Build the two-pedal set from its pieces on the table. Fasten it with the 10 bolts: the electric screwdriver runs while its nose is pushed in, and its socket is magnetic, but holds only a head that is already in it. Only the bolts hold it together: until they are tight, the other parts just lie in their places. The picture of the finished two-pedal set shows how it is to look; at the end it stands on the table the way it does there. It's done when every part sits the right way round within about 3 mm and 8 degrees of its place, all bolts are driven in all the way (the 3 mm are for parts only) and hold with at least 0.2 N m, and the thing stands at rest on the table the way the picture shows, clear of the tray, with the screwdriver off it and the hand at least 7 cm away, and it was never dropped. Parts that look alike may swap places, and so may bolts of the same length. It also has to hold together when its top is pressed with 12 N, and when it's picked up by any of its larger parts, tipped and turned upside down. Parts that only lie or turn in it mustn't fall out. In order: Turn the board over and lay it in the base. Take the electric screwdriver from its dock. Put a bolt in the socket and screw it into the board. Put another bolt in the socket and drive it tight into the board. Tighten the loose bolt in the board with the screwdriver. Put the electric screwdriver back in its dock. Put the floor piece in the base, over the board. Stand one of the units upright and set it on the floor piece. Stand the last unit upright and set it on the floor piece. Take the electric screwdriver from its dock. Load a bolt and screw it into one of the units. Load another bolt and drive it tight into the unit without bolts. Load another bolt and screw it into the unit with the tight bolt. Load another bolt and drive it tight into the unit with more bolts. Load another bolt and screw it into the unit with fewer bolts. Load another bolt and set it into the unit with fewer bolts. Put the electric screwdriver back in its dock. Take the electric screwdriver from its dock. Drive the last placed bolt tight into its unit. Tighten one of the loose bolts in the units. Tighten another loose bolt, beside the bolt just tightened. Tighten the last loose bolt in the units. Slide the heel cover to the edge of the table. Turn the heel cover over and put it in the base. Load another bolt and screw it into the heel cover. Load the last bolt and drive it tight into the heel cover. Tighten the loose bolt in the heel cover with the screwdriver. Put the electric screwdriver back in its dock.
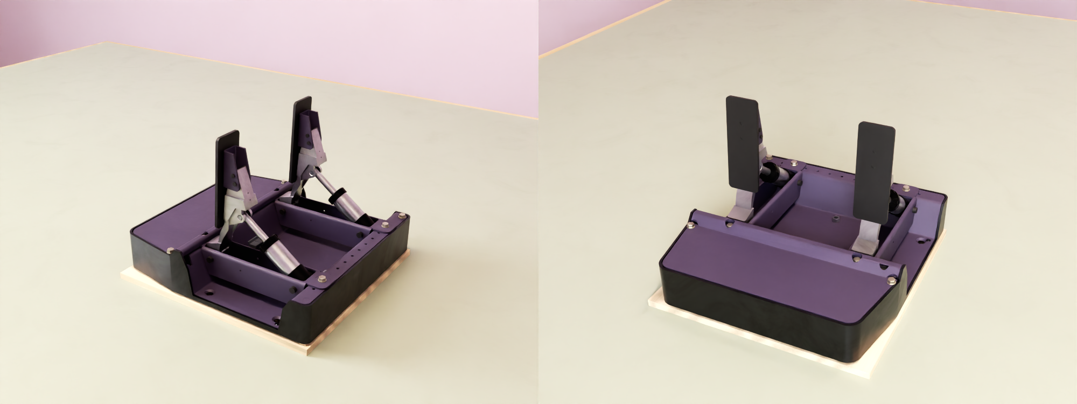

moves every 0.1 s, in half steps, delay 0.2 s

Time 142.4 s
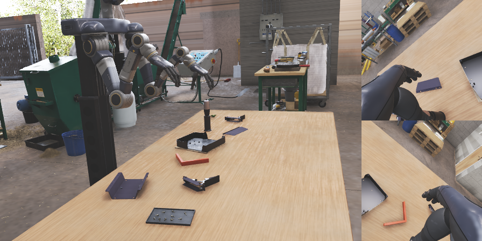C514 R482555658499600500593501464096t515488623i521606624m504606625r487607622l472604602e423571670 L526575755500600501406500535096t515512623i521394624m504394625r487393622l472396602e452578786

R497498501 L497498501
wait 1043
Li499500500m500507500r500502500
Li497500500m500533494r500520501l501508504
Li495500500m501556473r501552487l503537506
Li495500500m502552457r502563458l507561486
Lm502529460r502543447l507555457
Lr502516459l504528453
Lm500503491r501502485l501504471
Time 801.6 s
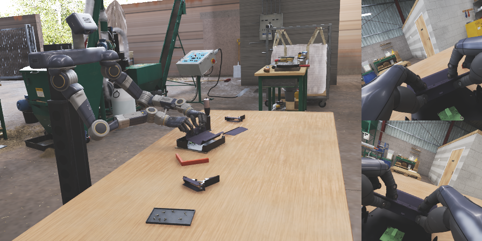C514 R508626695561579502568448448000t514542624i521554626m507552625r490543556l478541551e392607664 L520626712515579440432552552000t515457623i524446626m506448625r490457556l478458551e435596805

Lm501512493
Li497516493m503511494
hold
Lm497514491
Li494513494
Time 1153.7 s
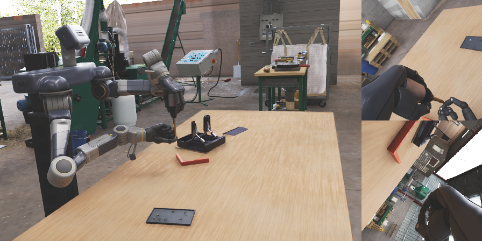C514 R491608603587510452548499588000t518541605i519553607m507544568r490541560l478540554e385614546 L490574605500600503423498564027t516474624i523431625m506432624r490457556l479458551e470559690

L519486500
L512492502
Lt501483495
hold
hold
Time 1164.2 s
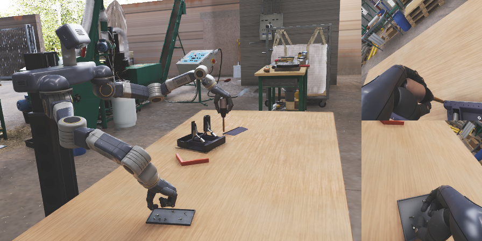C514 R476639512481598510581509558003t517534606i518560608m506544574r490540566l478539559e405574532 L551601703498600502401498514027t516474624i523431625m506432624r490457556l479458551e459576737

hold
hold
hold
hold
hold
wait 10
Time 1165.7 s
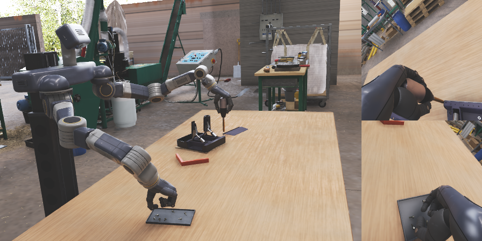C514 R476639512481598510581509558003t517534606i518560608m506544574r490540566l478539559e405574532 L551601703498600502401498514027t516474624i523431625m506432624r490457556l479458551e459576737

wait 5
Lt500483495
hold
hold
Lt501483495
hold
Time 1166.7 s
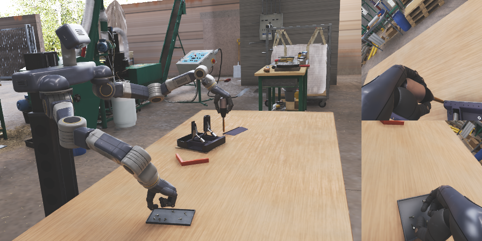C514 R476639512481598510581509558003t517534606i518560608m506544574r490540566l478539559e405574532 L551601703498600502401498514027t515474624i523431625m506432624r490457556l479458551e459576737

hold
hold
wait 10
Lt502483495
hold
hold
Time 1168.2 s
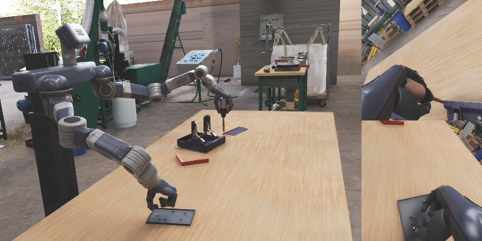C514 R476639512481598510581509558003t517534606i518560608m506544574r490540566l478539559e405574532 L551601703498600502401498514027t515474624i523431625m506432624r490457556l479458551e459576737

hold
Lt501483495
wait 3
Lm501508496
hold
hold
Lm500508497
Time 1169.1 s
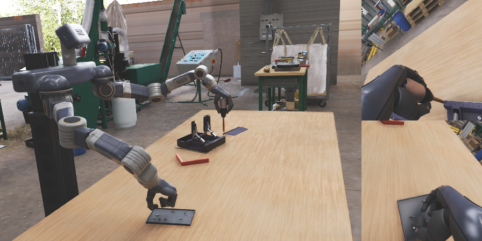C514 R476639512481598510581509558003t517534606i518560608m506544574r490540566l478539559e405574532 L551601703498600502401498514027t516474624i523431625m507432624r490457556l479458551e459576737

hold
hold
hold
hold
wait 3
Lm499508497
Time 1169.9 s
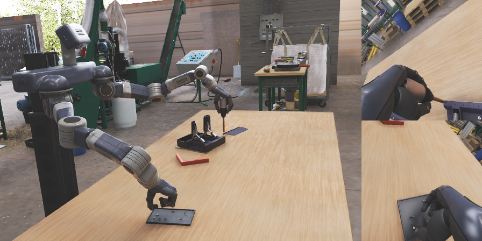C514 R476639512481598510581509558003t517534606i518560608m506544574r490540566l478539559e405574532 L551601703498600502401498514027t515474624i523431625m507432624r490457556l479458551e459576737

hold
Lt502483495
hold
hold
hold
hold
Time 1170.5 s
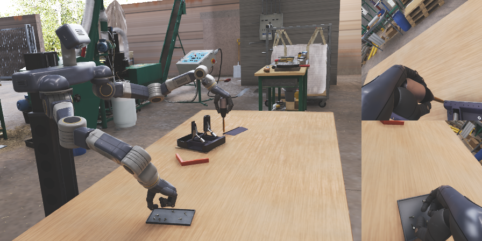C514 R476639512481598510581509558003t517534606i518560608m506544574r490540566l478539559e405574532 L551601703498600502401498514027t516474624i523431625m506432624r490457556l479458551e459576737

Lt501483495
hold
hold
hold
hold
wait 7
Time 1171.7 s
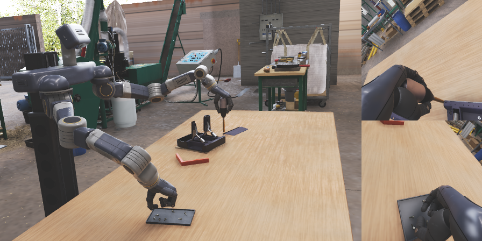C514 R476639512481598510581509558003t517534606i518560608m506544574r490540566l478539559e405574532 L551601703498600502401498514027t516474624i523431625m506432624r490457556l479458551e459576737

hold
hold
hold
hold
hold
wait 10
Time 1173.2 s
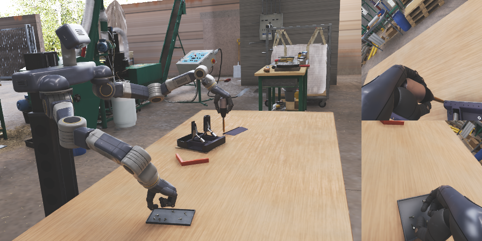C514 R476639512481598510581509558003t517534606i518560608m506544574r490540566l478539559e405574532 L551601703498600502401498514027t516474624i523431625m506432624r490457556l479458551e459576737

hold
hold
hold
hold
hold
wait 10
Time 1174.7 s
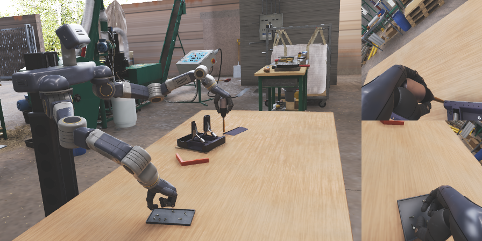C514 R476639512481598510581509558003t517534606i518560608m506544574r490540566l478539559e405574532 L551601703498600502401498514027t516474624i523431625m506432624r490457556l479458551e459576737

hold
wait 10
Lt500483495
hold
hold
Lt501483495
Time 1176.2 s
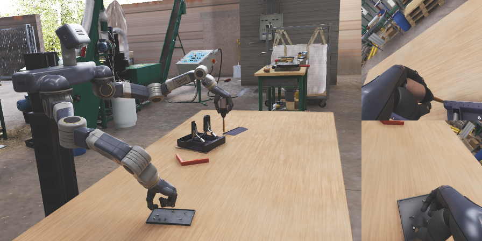C514 R476639512481598510581509558003t517534606i518560608m506544574r490540566l478539559e405574532 L551601703498600502401498514027t516474624i523431625m506432624r490457556l479458551e459576737

hold
hold
hold
hold
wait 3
Lt502483495
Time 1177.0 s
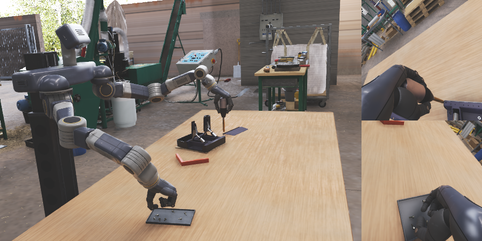C514 R476639512481598510581509558003t517534606i518560608m506544574r490540566l478539559e405574532 L551601703498600502401498514027t515474624i523431625m506432624r490457556l479458551e459576737

hold
hold
hold
hold
hold
hold
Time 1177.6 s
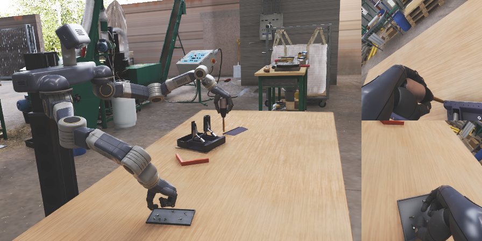C514 R476639512481598510581509558003t517534606i518560608m506544574r490540566l478539559e405574532 L551601703498600502401498514027t516474624i523431625m506432624r490457556l479458551e459576737

hold
hold
hold
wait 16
Lm500507498
hold
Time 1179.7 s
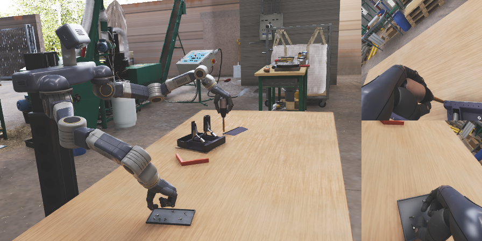C514 R476639512481598510581509558003t517534606i518560608m506544574r490540566l478539559e405574532 L551601703498600502401498514027t516474624i523431625m506432624r490457556l479458551e459576737

hold
hold
hold
Lm500508497
hold
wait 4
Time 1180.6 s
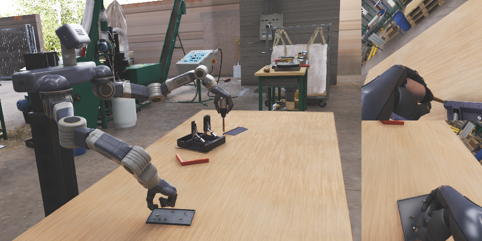C514 R476639512481598510581509558003t517534606i518560608m506544574r490540566l478539559e405574532 L551601703498600502401498514027t516474624i523431625m506432624r490457556l479458551e459576737

L496502499
L494508498
L496510501
L497508501
L498506499
L498504499
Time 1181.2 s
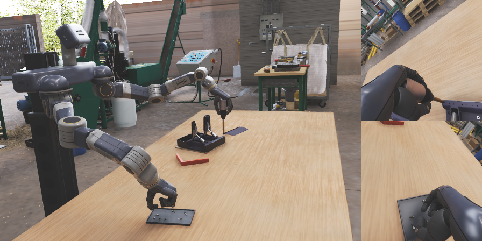C514 R476639512481598510581509558003t517534606i518560608m506544574r490540566l478539559e405574532 L551603703498600502401498514027t516474624i523431625m506432624r490457556l479458551e459577737

L498502499t502482495
L496502501
L496502501
L497502501t501482495
hold
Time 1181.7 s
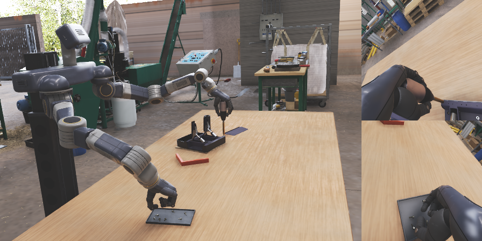C514 R476639512481598510581509558003t517534606i518560608m506544574r490540566l478539559e405574532 L551605703498600502401498514027t516474624i523431625m506432624r490457556l479458551e459579737

hold
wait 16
L499500504
L498500506
L498500506m500507498
hold
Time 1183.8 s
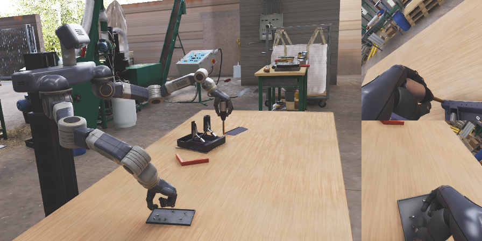C514 R476639512481598510581509558003t517534606i518560608m506544574r490540566l478539559e405574532 L551605703498600502401498514027t516474624i523431625m506432624r490457556l479458551e459579737

L498500506
hold
L499500504
hold
hold
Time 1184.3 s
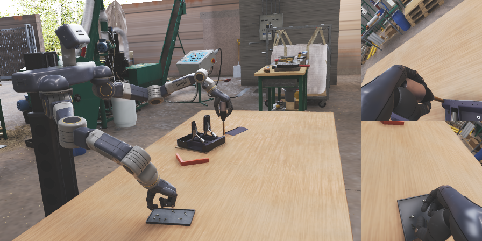C514 R476639512481598510581509558003t517534606i518560608m506544574r490540566l478539559e405574532 L551606704498600501401498514027t516474624i523431625m507432624r490457556l479458551e458579737

hold
L498494499
L496496499
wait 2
L498498499m500508497
hold
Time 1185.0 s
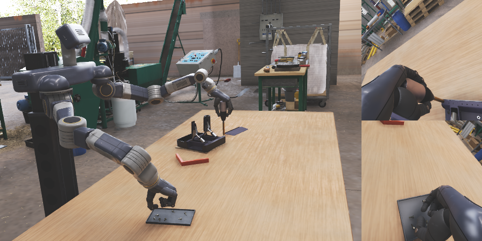C514 R476639512481598510581509558003t517534606i518560608m506544574r490540566l478539559e405574532 L551606703498600502401498514027t516474624i523431625m507432624r490457556l479458551e458579737

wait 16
L497498503
L497500503
hold
L496500501
L496500501
L497500501
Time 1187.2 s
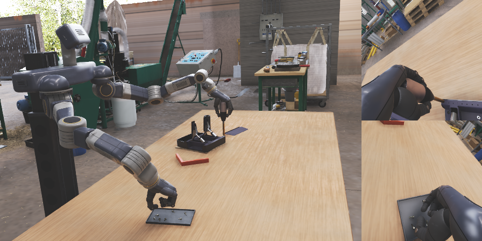C514 R476639512481598510581509558003t517534606i518560608m506544574r490540566l478539559e405574532 L551606703498600502401498514027t516474624i523431625m507432624r490457556l479458551e458579737

hold
L497500501
hold
hold
hold
hold
Lt500483495
hold
hold
hold
hold
hold
Li499508498
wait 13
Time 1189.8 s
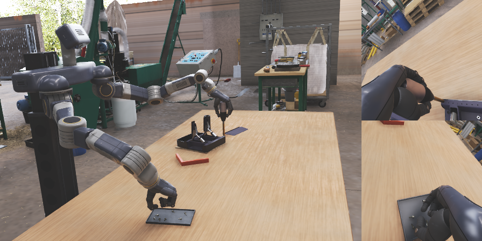C514 R476639512481598510581509558003t517534606i518560608m506544574r490540566l478539559e405574532 L551606703498600502401498514027t516474624i523431625m507432624r490457556l479458551e458580737

hold
hold
hold
Li499507499
hold
hold
Li499508498
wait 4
Lt501482495
Lm499508497
hold
hold
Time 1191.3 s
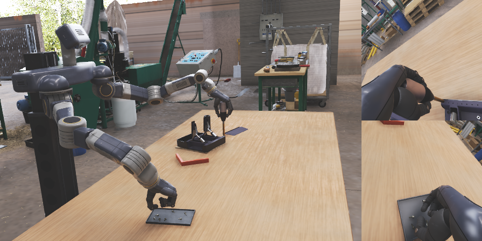C514 R476639512481598510581509558003t517534606i518560608m506544574r490540566l478539559e405574532 L551606703498600502401498514027t516474624i523431625m507432624r490457556l479458551e458580737

hold
hold
hold
hold
hold
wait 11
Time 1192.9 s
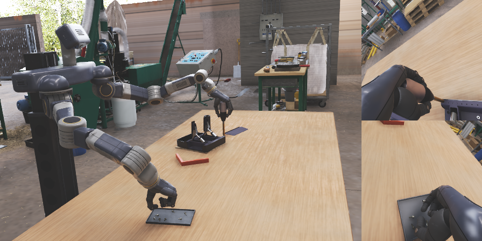C514 R476639512481598510581509558003t517534606i518560608m506544574r490540566l478539559e405574532 L551606703498600502401498514027t516474624i523431625m506432624r490457556l479458551e458580737

hold
hold
hold
hold
hold
hold
Lt500483495
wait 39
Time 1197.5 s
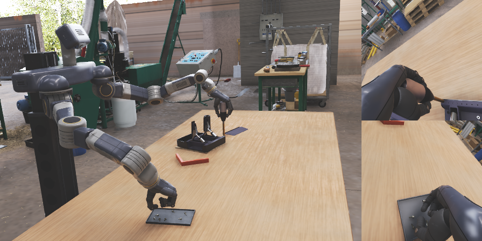C514 R476639512481598510581509558003t517534606i518560608m506544574r490540566l478539559e405574532 L551606703498600502401498514027t516474624i523431625m506432624r490457556l479458551e458580737

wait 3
Lm501507498
hold
L497502501
L497504501
L497506501
L499508502
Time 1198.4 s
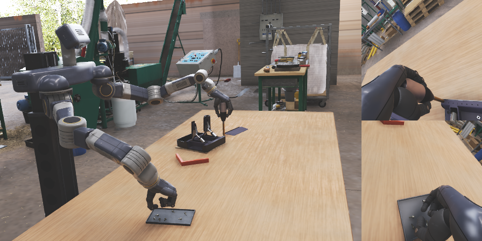C514 R476639512481598510581509558003t517534606i518560608m506544574r490540566l478539559e405574532 L551606703498600502401498514027t516474624i523431625m507432624r490457556l479458551e458580737

L499510502
L497510501
hold
L497508501
hold
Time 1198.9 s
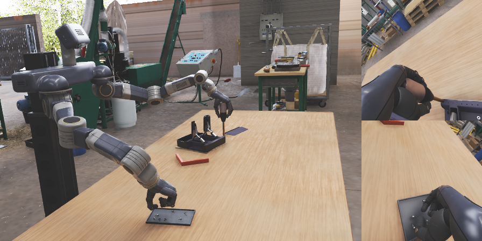C514 R475639512481598510581509558003t517534606i518560608m506544574r490540566l478539559e405574532 L551607703499600502401498514027t515474624i523431625m507432624r490457556l479458551e458580737

L499508502
Le501498503
hold
Lt501482495
hold
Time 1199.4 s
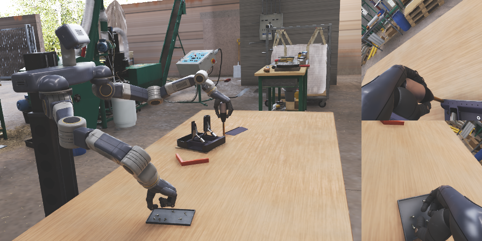C514 R476639512481598510581509558003t517534606i518560608m506544574r490540566l478539559e405574532 L551607703499600502401498514027t515474624i523431625m507432624r490457556l479458551e458580737

hold
hold
hold
L497502503
L497500501
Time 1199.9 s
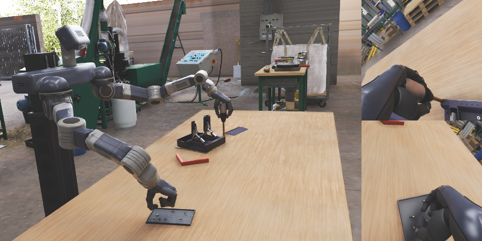C514 R475639512481598510581509558003t517534606i518560608m506544574r490540566l478539559e405574532 L551607703499600502401498514027t515474624i523431625m507432624r490457556l479458551e458580737

L497498501t502482495
hold
hold
hold
hold
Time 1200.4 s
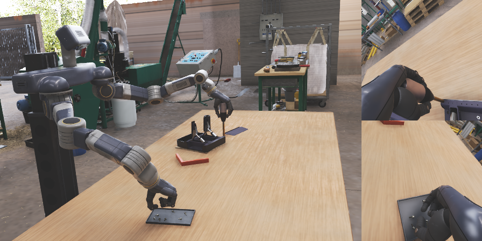C514 R476639512481598510581509558003t517534606i518560608m506544574r490540566l478539559e405574532 L551607703498600502401498514027t516474624i523431625m507432624r490457556l479458551e458579737

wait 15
R497500503 L499500502m499508497
R497502503
R494506504
R494508506 Lt502483495
R494508506 L497502501t501492498i499503499m500503499
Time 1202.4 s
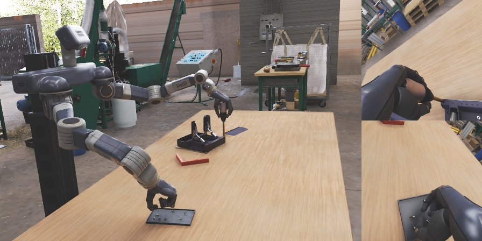C514 R475640512481598510581509558003t517534606i518560608m506544574r490540566l478539559e404575532 L551607703498600502401498514027t516474624i523431625m506432624r490457556l479458551e458579737

R494508504 Lt500501500i500499500m501500500
R492508504 L496502499i500499500m500499500
R492508506e498498499 L497502497497500501500m500499500
R494508506500498500500
R494508506 Lt499501500i500499500m500498501r500501502l500501502
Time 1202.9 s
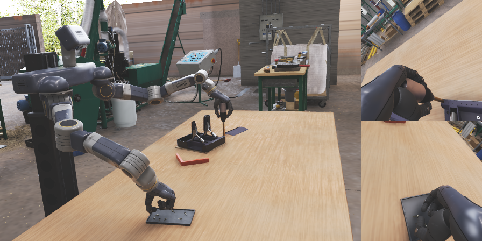C514 R474643513481598510581509558003t517534606i518560608m506544574r490540566l478539559e402576531 L551607703498600501401498514031t516476624i523429625m506431624r490457556l479458551e458579737

R494510506 Lt500493499i500502500m500502500r500503509l500502508
R494508504 L498500499t501485497i500506499m500506499r500502506l500502505
R496506505 Lt501480494i499509498m499509497r500500501l500500501
R497504503 Lt501481495r500500497l501499498
R497504503 Li499509498m500509497r500500497l501499498
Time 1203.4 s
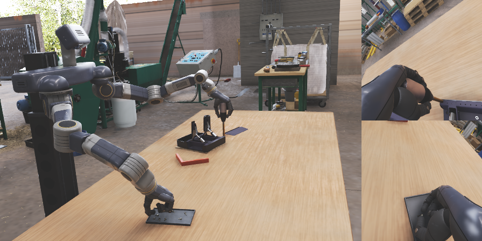C514 R473645514481598510580509559003t517534606i518560608m506544574r490540566l478539559e401577531 L551607703498600501401498514028t515474624i524430625m506431625r490459562l478460556e458579737

R497506503 Lr500500497l500499498
R497506501 L497496501l500500498
R497504501 L497490501r500499498l500500498
R497504503 L497478501r499499498l500499498
R497504503 L497464501l500499498
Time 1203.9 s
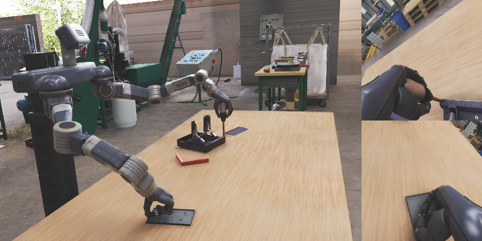C514 R473647514481598510580509559003t517534606i518560608m506544574r490540566l478539559e401578531 L551607703497600501401497514027t515473624i524431625m507431625r490459558l479459553e458579737

R496506501 L496458501t502481494r499499499
L498464499r500499499
Ri500500501 L500474500
hold
Ri500500502
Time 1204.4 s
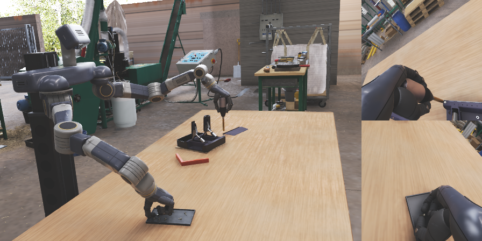C514 R473647514482598510580509559002t517534606i518560607m506544574r490540566l478539559e401578531 L551599703498600501401498514027t515473624i524431625m507431625r490458556l478458551e459575737

hold
Ri499501502
hold
hold
Ri499502502
hold
hold
R496506501
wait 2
Ri499502503 Lt503481494
hold
Ri499503503
hold
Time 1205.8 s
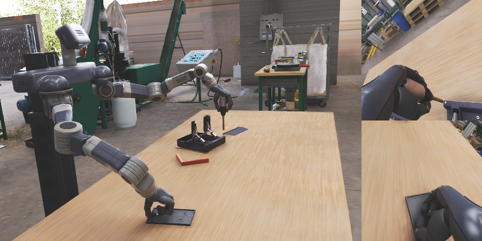C514 R473647514482598510580509559002t518534606i518559608m506544574r490540566l478539559e401578531 L551599703498600501401498514027t516473624i524431625m507431625r490457556l478458551e460575737

Lt501481495
hold
hold
Ri499504502
hold
hold
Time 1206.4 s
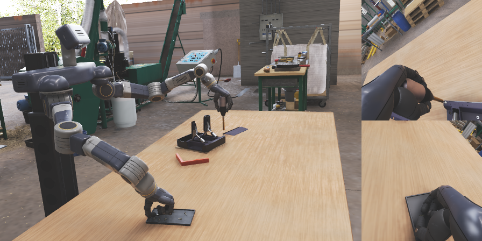C514 R473647514482598510580509559002t518534606i518559607m506544574r490540566l478539559e401578531 L551599703498600501401498514027t516473624i524431625m507431625r490457556l478458551e460575737

hold
hold
Lt501481494
Ri499504503
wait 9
Ri499501501
Rt500503499i500498499m500500499r500500499l501500499
Ri500497499m500500497r500500497l501500497
Rt501504499i501496499
R494504500t500503499m500500497r500500497
Rm500500497r500500497l500500498
Rt500502499i500498500m500500497l500500498
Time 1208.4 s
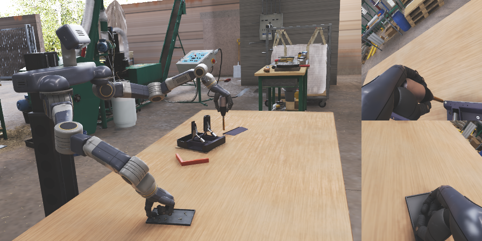C514 R473648514482598510580509559000t518538605i519556606m506544571r490540563l479539557e401578531 L551599703498600501401498514027t516473624i524431625m507431625r490457556l478458551e460575737

Rm500500497r500500497l500501498
Rt500502500i500498500m500500497r500500497l501501498
Ri500498500m500500497l500501498
Rt500502500m500500497r500501497l500501498
Ri500498500m500500497l500501498
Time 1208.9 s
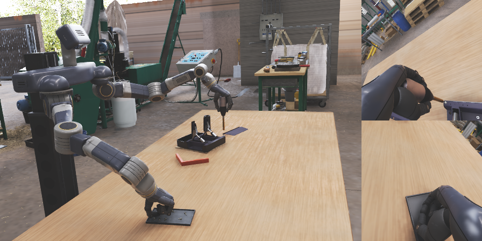C514 R473648514482598510580509559000t518540604i519554606m506544566r490540559l479540553e401578531 L551599703498600501401498514027t516473624i524431625m507431625r490457556l478458551e460575737

Rm500501498
Rt500502499i500497499r500501499l500501499
Rm500501499
Rr500501499
Rr499501499
